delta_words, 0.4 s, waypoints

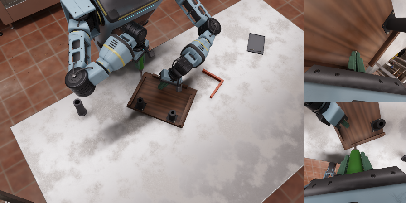R -50 1015 771, 5 100 -2, -51 1 -86, 33. L 56 1171 736, -48 88 -1, -88 -48 -1, 2. Base. Camera 1961, 1 88 48, 100 -1 0

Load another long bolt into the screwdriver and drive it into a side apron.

R right 1 up 1 near 1 tipaway 0 close 33 L down 12 tipaway 0 close 1 B500500500
